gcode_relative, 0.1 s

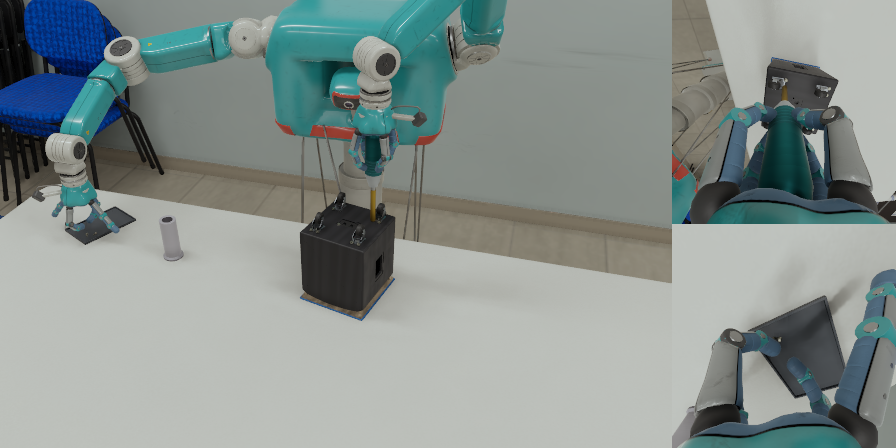R 359 -635 788, 0 0 -100, -98 19 0, 15, tips 0 -14 111, 96 0 109, 0 14 110, -93 0 111. L 424 95 1069, 1 0 -100, 79 61 0, 26, tips 0 20 122, 20 0 122, 0 -20 122, -21 0 122. Base. Camera 1589 264 1693, -82 -17 -55, -20 98 -1

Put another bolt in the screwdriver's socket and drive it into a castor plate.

T1 G91 G1 X1.0 Y0.1 Z-0.3 A0.0 B0.0 C-8.4 S0.0
T1 M100 (thumb) 0.0 2.3 -1.5
T1 M100 (index) -1.6 0.0 1.1
T1 M100 (middle) 0.0 -3.5 -2.0
T1 M100 (ring) 2.8 0.0 2.3
T2 G91 G1 X0.0 Y0.0 Z0.0 A0.0 B0.0 C0.0 S11.3
